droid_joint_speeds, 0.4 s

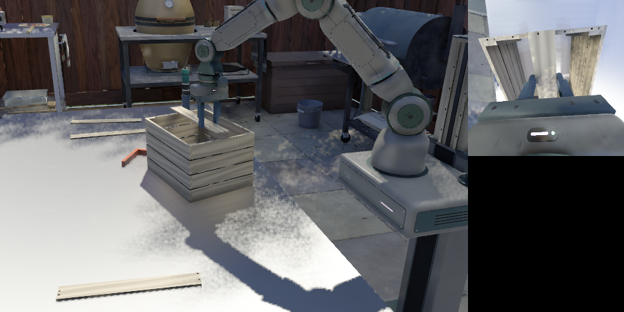R joints 25 37 -17 88 12 56 27, 516 -337 214, 1 1 -100, 96 29 2, 42. Torso joints 529. Base. Camera 849 1012 662, -27 -89 -37, -96 29 2

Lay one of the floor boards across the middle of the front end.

[0.00, 0.01, 0.00, 0.00, 0.00, -0.01, 0.00, 0.71, 0.000, 0.000, 0.000, 0.000]
